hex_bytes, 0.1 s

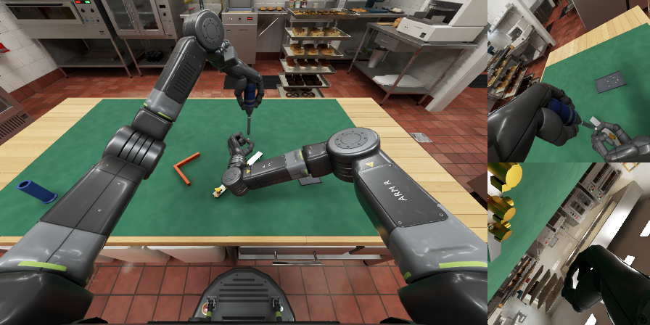R 23 429 490, 64 3 77, -77 0 64, 0, tips 18 41 106, 19 54 108, 6 45 66, -10 42 58, -22 41 53. L 18 277 483, 4 100 0, -89 3 -46, 26, tips 14 -27 124, 23 -67 125, 6 -68 125, -10 -43 56, -21 -42 51. Base. Head 0 46. Camera 591, 0 76 65, 100 0 0

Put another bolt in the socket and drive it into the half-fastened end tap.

800800800800800800FE7800800800800800800800800800800800800800800800800800800800800800E39800800800800800800800800800800800800800800800800800800800800
